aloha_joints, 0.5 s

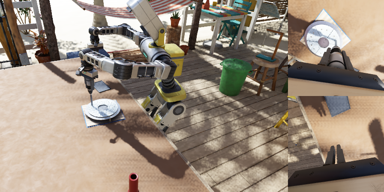R joints 89 78 -81 107 -88 98 -73, 389 -390 158, 0 0 -100, 98 20 0, 7. L joints 106 23 -101 87 -75 86 -80, 474 75 178, 0 0 -100, 62 -79 0, 33. Torso joints 332. Base. Camera 498 1232 873, -25 -79 -55, -96 28 4
[1.847, 0.401, -1.758, 1.516, -1.313, 1.508, -1.391, 0.30, 1.547, 1.366, -1.407, 1.861, -1.529, 1.707, -1.278, 0.07, 0.332, 0.000, 0.000, 0.000]

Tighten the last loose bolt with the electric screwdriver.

[1.836, 0.400, -1.763, 1.519, -1.320, 1.499, -1.389, 0.21, 1.546, 1.364, -1.407, 1.860, -1.529, 1.708, -1.278, 0.08, 0.332, 0.000, 0.000, 0.000]
